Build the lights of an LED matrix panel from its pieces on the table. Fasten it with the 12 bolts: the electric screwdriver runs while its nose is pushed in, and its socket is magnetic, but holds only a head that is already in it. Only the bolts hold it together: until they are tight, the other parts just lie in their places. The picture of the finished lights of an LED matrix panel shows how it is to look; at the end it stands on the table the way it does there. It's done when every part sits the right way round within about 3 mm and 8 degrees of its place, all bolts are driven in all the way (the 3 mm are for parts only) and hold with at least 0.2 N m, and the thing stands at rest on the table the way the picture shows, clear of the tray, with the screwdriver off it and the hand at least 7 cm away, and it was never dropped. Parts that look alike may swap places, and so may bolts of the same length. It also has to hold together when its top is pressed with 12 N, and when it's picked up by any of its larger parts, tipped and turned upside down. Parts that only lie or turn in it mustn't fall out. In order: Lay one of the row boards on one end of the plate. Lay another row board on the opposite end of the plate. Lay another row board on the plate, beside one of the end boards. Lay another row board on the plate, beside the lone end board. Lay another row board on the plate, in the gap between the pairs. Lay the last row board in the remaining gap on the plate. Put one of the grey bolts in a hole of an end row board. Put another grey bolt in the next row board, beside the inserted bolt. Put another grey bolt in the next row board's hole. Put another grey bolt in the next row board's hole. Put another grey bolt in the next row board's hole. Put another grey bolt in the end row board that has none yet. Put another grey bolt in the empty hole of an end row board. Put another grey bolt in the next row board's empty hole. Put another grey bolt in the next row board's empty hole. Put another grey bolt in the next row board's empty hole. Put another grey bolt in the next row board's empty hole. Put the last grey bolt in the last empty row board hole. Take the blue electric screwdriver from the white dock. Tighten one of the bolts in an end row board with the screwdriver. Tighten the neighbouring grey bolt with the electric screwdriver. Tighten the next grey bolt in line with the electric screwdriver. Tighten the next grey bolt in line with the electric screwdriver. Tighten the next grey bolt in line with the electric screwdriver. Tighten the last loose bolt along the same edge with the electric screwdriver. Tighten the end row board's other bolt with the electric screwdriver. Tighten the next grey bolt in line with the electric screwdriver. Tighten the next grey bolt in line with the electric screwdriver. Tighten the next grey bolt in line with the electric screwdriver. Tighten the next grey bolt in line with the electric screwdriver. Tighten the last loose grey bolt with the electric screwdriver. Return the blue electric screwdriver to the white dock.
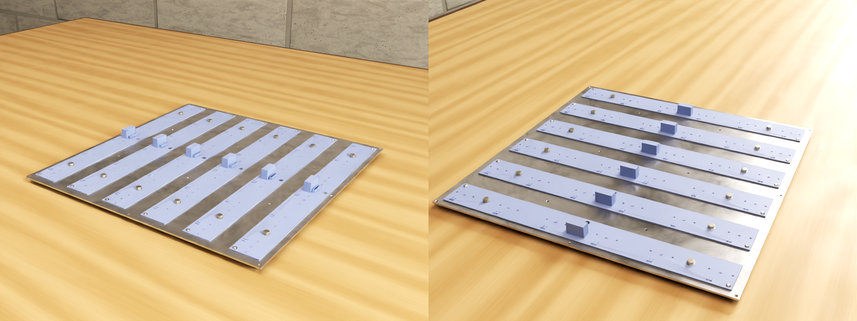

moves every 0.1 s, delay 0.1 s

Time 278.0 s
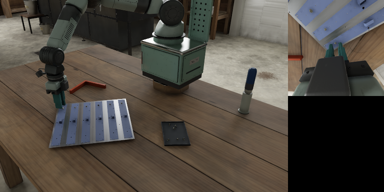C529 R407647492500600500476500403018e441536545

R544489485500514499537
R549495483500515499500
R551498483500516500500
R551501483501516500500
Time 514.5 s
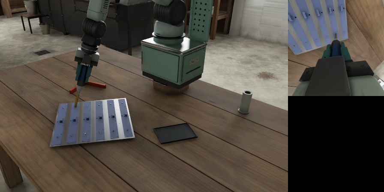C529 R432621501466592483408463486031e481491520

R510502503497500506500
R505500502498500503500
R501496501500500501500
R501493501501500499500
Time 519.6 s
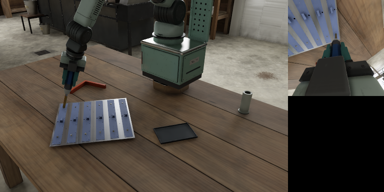C529 R419620491468595507406470482031e480499511

R495498501499500495500
R495498501498500495500
R495498501498500495500
R495498501499500495500
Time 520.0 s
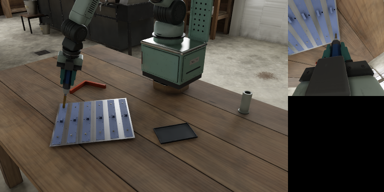C529 R417619492474596506405475482031e476499515

R495498502499500495500
R495498502498500495500
R494498502498500495500
R494498501499500495500
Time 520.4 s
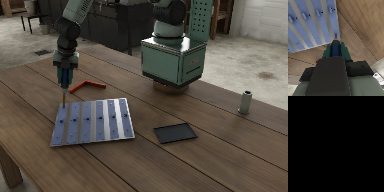C529 R414619492481598504403482482031e470500520

R494498501499500495500
R494498502498500495500
R495498502498500496500
R496498501499500496500
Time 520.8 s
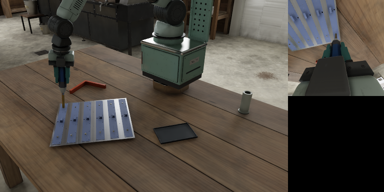C529 R412618493488599502402489483031e465502525

R497498500
R497499501499500498500
hold
R499499500500500499500
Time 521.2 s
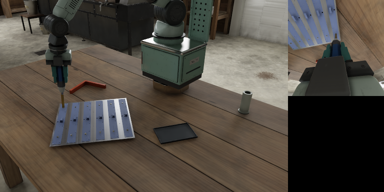C529 R410618493493600500402493483031e463503527

hold
hold
hold
hold
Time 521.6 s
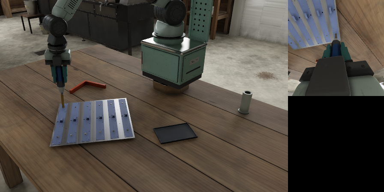C529 R410618493493600500402494483031e463504528

hold
hold
hold
hold
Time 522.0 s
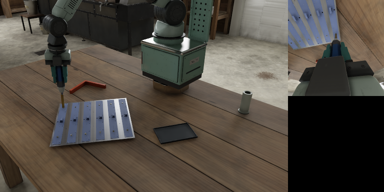C529 R410618493493600500402493483031e463504528

hold
hold
hold
R499500501500500499500
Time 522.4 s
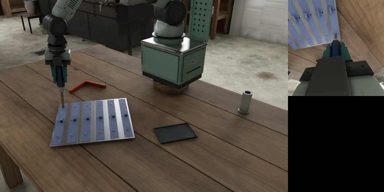C529 R410618493493600500402493483031e463504528

hold
R499501501500500499500
R498503500500500498500
R498503501
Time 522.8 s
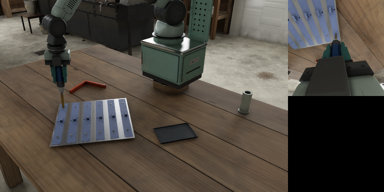C529 R409618493495600500402495483031e461505528

R499504501500500498500
R499504501
R499505501500501498500
R499504501500500498500
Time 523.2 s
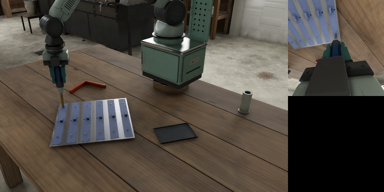C529 R409619494497600500402497483031e460506529

R499504501500500498500
R499504501
R499504501500500499500
hold
